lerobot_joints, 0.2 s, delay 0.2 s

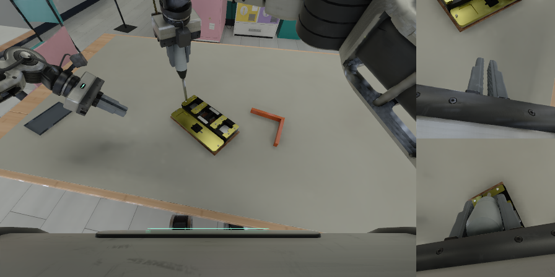R joints 101 -9 -102 45 -79 75 -155, 571 90 207, 23 13 -97, 49 -87 0, 37. L joints 54 67 -59 89 -59 75 -79, 440 270 117, 0 -71 -71, -100 0 1, 8. Torso joints 364. Base. Head 0 57. Camera 110 0 464, 55 0 -84, 0 -100 0
{"right_j1.pos": 101.2, "right_j2.pos": -9.1, "right_j3.pos": -101.7, "right_j4.pos": 45.4, "right_j5.pos": -78.9, "right_j6.pos": 74.5, "right_j7.pos": -155.5, "right_grip.pos": 34, "left_j1.pos": 53.5, "left_j2.pos": 67.1, "left_j3.pos": -59.3, "left_j4.pos": 88.9, "left_j5.pos": -59.3, "left_j6.pos": 74.6, "left_j7.pos": -79.0, "left_grip.pos": 7, "t1.pos": 364.4, "forward.pos": 0.0, "left.pos": 0.0, "turn_left.pos": 0.0, "pan.pos": 0.0, "tilt.pos": 56.9}

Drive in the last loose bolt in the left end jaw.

{"right_j1.pos": 100.2, "right_j2.pos": -9.2, "right_j3.pos": -102.2, "right_j4.pos": 46.1, "right_j5.pos": -79.5, "right_j6.pos": 73.5, "right_j7.pos": -154.6, "right_grip.pos": 20, "left_j1.pos": 53.5, "left_j2.pos": 67.0, "left_j3.pos": -59.3, "left_j4.pos": 88.8, "left_j5.pos": -59.3, "left_j6.pos": 74.6, "left_j7.pos": -79.0, "left_grip.pos": 8, "t1.pos": 364.4, "forward.pos": -0.1, "left.pos": 0.0, "turn_left.pos": 0.0, "pan.pos": 0.0, "tilt.pos": 56.9}
